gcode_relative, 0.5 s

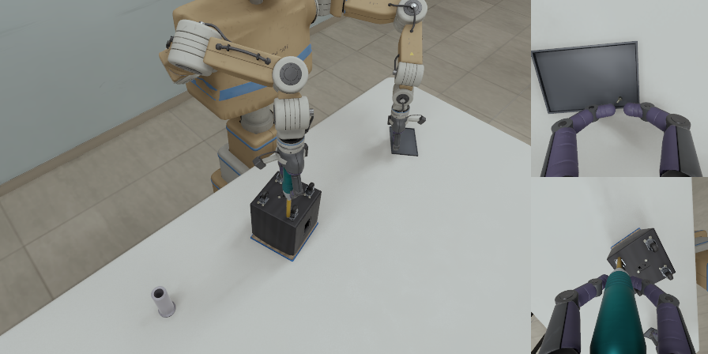R 464 -286 302, 1 1 -100, -93 36 0, 25, tips 0 -22 146, 0 20 146. L 425 312 19, 10 7 -99, 60 -80 0, 10, tips 0 14 130, 0 -13 130. Base. Camera 875 -719 1038, -49 43 -76, 67 74 -2

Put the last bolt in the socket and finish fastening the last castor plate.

T1 G91 G1 X1.2 Y-1.7 Z-0.5 A0.0 B0.0 C0.0 S10.6
T2 G91 G1 X-0.1 Y0.1 Z-0.4 A0.0 B0.0 C0.0 S9.7
